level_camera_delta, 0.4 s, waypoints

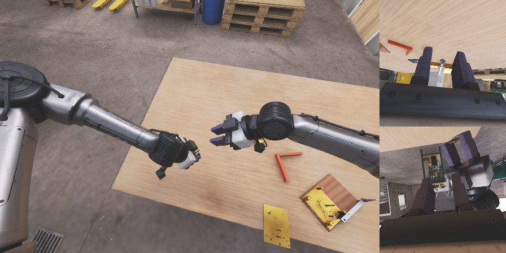R 87 431 213, -70 71 10, -15 0 -99, 30. L 10 532 188, 43 87 23, -49 1 87, 34. Base. Head 8 60. Camera 725, 0 87 50, 100 0 0

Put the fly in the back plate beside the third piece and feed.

R500500500 L510470521505546481495 B500500500
